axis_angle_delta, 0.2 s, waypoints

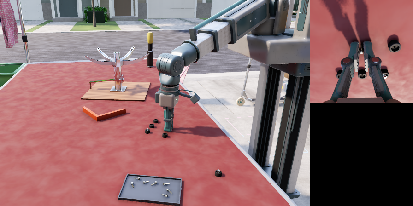R 555 294 15, 0 0 -100, 51 86 0, 8. Base. Camera 783 1169 456, -19 -91 -36, -98 20 0

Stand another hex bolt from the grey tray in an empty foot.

gripper: 2.1
